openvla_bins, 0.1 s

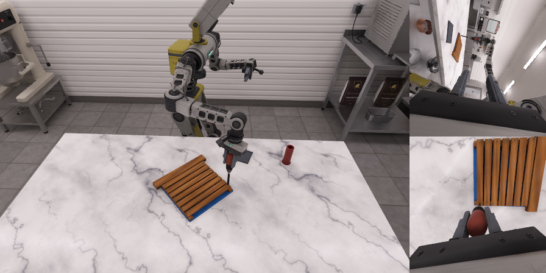R 109 116 1084, -12 85 52, -78 -40 48, 32. L 268 -388 1592, -32 62 -72, -1 -76 -65, 40. Base. Camera 987, -1 -76 -65

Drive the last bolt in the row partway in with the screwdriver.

128 129 129 128 128 128 0 128 128 128 128 128 128 93 128 128 128
